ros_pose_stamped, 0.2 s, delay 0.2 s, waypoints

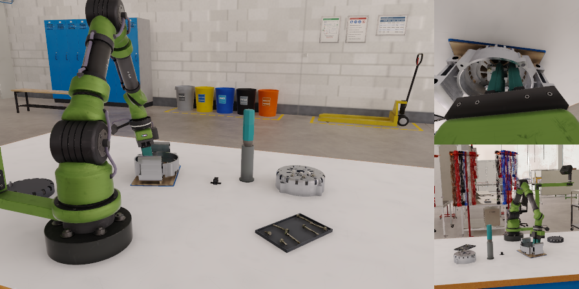R 407 97 35, 9 -12 -99, 80 60 0, 14. Camera -504 -452 383, 91 31 -26, 33 -94 1
pose: {position: {x: 0.4066, y: 0.0974, z: 0.0348}, orientation: {x: 0.443, y: 0.893, z: -0.034, w: 0.066}}
gripper: {position: 0.0144}

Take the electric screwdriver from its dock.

pose: {position: {x: 0.4066, y: 0.0974, z: 0.0648}, orientation: {x: 0.444, y: 0.893, z: -0.032, w: 0.068}}
gripper: {position: 0.0543}
